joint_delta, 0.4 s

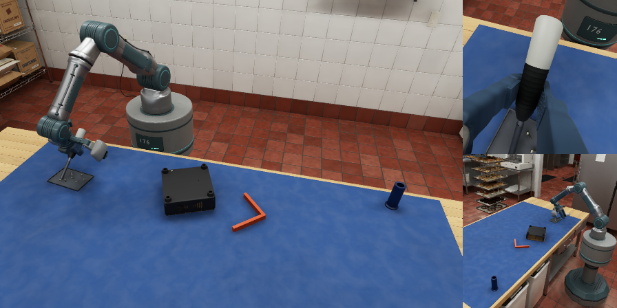R joints 9 43 90 -16 81 -3, 491 -141 65, -56 -19 -81, -8 98 -17, 26. Torso joints 56. Base. Camera 1429 695 884, -79 -17 -59, -23 97 3

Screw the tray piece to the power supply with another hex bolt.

R501509481506512510474 B500500500
